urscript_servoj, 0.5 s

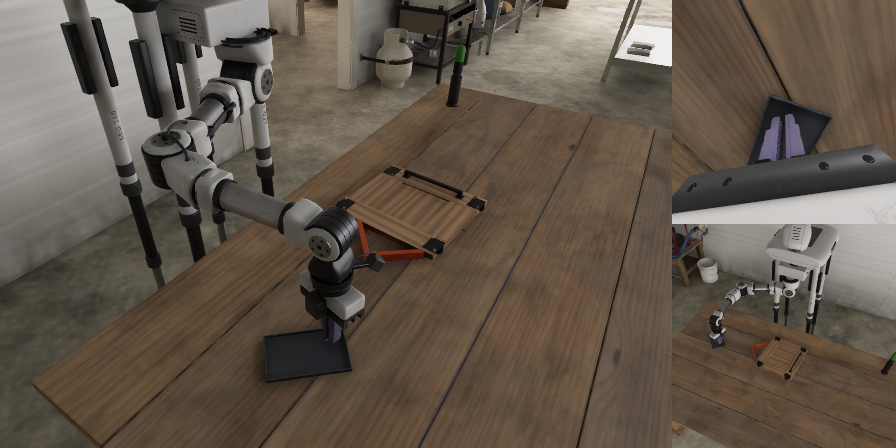R joints 76 86 -90 80 -94 89 -72, 725 -348 29, 0 0 -100, 97 -24 0, 6. Torso joints 569. Base. Camera 1026 -788 672, -44 66 -60, 83 56 0
servoj([1.3191, 1.4948, -1.5743, 1.3886, -1.6460, 1.5549, -1.2564])
rq_move(241)
set_torso([0.569])
set_base([0.000, 0.000, 0.0000])

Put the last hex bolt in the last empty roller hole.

servoj([1.3189, 1.5077, -1.5913, 1.3706, -1.6305, 1.5407, -1.8409])
rq_move(242)
